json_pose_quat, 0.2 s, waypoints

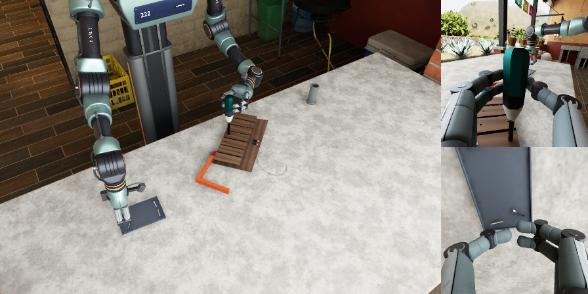R 569 -423 46, 2 -7 -100, 98 -19 3, 6, tips 0 -12 129, 12 11 131, -12 11 131. L 410 98 164, 49 -87 2, -87 -49 1, 27, tips 0 23 145, 12 -21 147, -12 -22 146. Base. Camera 1252 -496 964, -59 39 -70, 55 84 0
{"right": {"position": [0.569, -0.423, 0.046], "rotation": [0.035, 0.771, 0.636, -0.016], "gripper": 0.006, "thumb": [0.000, -0.012, 0.129], "index": [0.012, 0.011, 0.131], "middle": [-0.012, 0.011, 0.131]}, "left": {"position": [0.410, 0.098, 0.164], "rotation": [0.362, 0.606, -0.349, 0.617], "gripper": 0.027, "thumb": [0.000, 0.023, 0.145], "index": [0.012, -0.021, 0.147], "middle": [-0.012, -0.022, 0.146]}, "base": [0.000, 0.000, 0.000]}

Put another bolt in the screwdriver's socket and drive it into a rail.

{"right": {"position": [0.572, -0.423, 0.042], "rotation": [0.039, 0.762, 0.646, -0.015], "thumb": [0.000, -0.012, 0.130]}, "left": {"position": [0.408, 0.099, 0.163], "rotation": [0.360, 0.610, -0.350, 0.613], "gripper": 0.012, "thumb": [0.000, -0.004, 0.133], "index": [0.012, 0.002, 0.138], "middle": [-0.012, -0.001, 0.138]}}
